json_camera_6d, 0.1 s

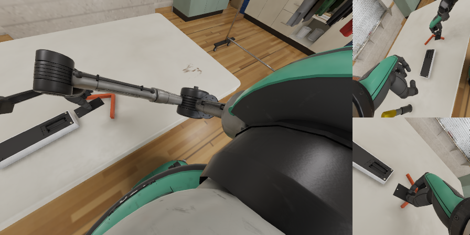R -312 -45 410, -7 48 87, -66 -68 32, 0, tips 15 38 124, 16 57 125, 7 44 66, -10 42 59, -21 40 54. L -545 81 92, -9 48 87, -10 87 -48, 16, tips 17 -25 106, 17 -68 108, 6 -43 74, -10 -41 66, -21 -40 59. Base. Head -35 54. Camera 485, 9 -48 -87
{"right": {"position": [-0.312, -0.045, 0.410], "rotation": [-0.749, 0.552, -0.366, -0.658, -0.681, 0.321], "gripper": 0.000, "thumb": [0.015, 0.038, 0.124], "index": [0.016, 0.057, 0.125], "middle": [0.007, 0.044, 0.066], "ring": [-0.010, 0.042, 0.059], "little": [-0.021, 0.040, 0.054]}, "left": {"position": [-0.545, 0.081, 0.092], "rotation": [0.991, 0.127, 0.033, -0.095, 0.870, -0.484], "gripper": 0.016, "thumb": [0.017, -0.025, 0.106], "index": [0.017, -0.068, 0.108], "middle": [0.006, -0.043, 0.074], "ring": [-0.010, -0.041, 0.066], "little": [-0.021, -0.040, 0.059]}, "base": [0.000, 0.000, 0.000], "head": [-0.611, 0.941]}

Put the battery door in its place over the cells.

{"right": {"position": [-0.312, -0.046, 0.410], "rotation": [-0.749, 0.552, -0.365, -0.658, -0.680, 0.322], "gripper": 0.000, "thumb": [0.016, 0.044, 0.123], "index": [0.016, 0.051, 0.124], "middle": [0.007, 0.044, 0.067], "ring": [-0.010, 0.042, 0.059], "little": [-0.021, 0.040, 0.054]}, "left": {"position": [-0.545, 0.081, 0.093], "rotation": [0.991, 0.127, 0.032, -0.096, 0.870, -0.484], "gripper": 0.016, "thumb": [0.017, -0.025, 0.106], "index": [0.017, -0.068, 0.108], "middle": [0.006, -0.043, 0.074], "ring": [-0.010, -0.041, 0.066], "little": [-0.021, -0.040, 0.060]}, "base": [0.017, 0.051, 0.000], "head": [-0.611, 0.942]}
